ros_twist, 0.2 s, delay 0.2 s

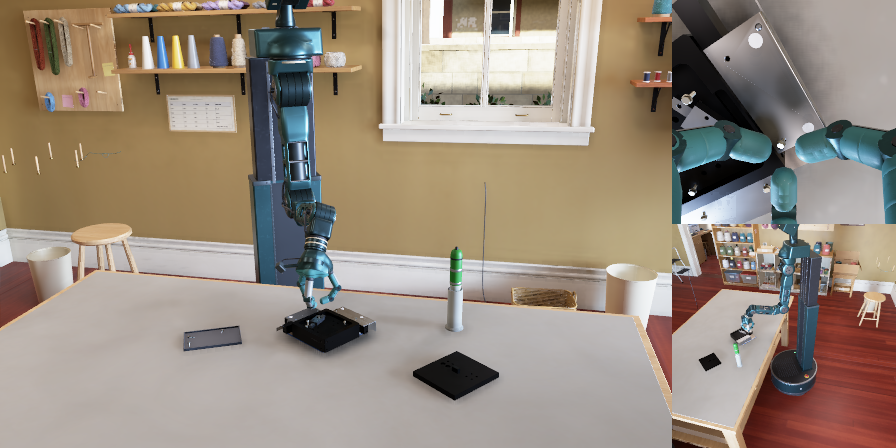R 436 -30 821, 0 0 -100, -84 54 0, 20, tips 0 -19 136, 16 9 136, -16 9 136. Base. Camera 1959 -369 1548, -92 24 -30, 26 96 -3

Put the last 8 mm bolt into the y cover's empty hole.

twist: {linear: {x: -0.028, y: -0.201, z: -0.022}, angular: {x: -0.05, y: 0.06, z: -0.32}}
gripper: {position: 0.020}
thumb: {thumb_x: 0.000, thumb_y: 0.000, thumb_z: 0.000}
index: {index_x: 0.000, index_y: 0.000, index_z: 0.000}
middle: {middle_x: 0.000, middle_y: 0.000, middle_z: 0.000}
cmd_vel: {linear: {x: 0.000, y: 0.000}, angular: {z: 0.00}}
